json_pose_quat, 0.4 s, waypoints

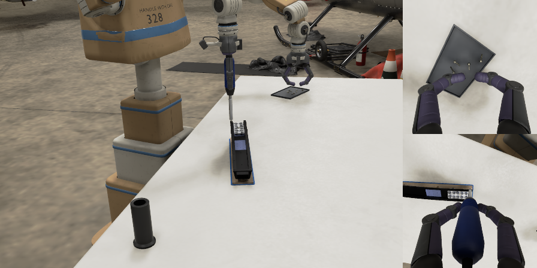R 445 -178 189, 1 -2 -100, -46 89 -2, 26, tips 0 -22 146, 0 20 146. L 477 386 31, 0 0 -100, 93 37 0, 16, tips 0 16 130, 0 -16 131. Base. Camera 1042 -1380 558, -47 80 -37, 87 49 -6
{"right": {"position": [0.445, -0.178, 0.189], "rotation": [0.005, -0.235, 0.972, -0.011], "gripper": 0.026, "thumb": [0.000, -0.022, 0.146], "index": [0.000, 0.020, 0.146]}, "left": {"position": [0.477, 0.386, 0.031], "rotation": [0.001, -0.563, -0.827, 0.000], "gripper": 0.016, "thumb": [0.000, 0.016, 0.130], "index": [0.000, -0.016, 0.131]}, "base": [0.000, 0.000, 0.000]}

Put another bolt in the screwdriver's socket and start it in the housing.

{"right": {"position": [0.445, -0.179, 0.193], "gripper": 0.011, "thumb": [0.000, -0.007, 0.141], "index": [0.000, -0.003, 0.135]}}
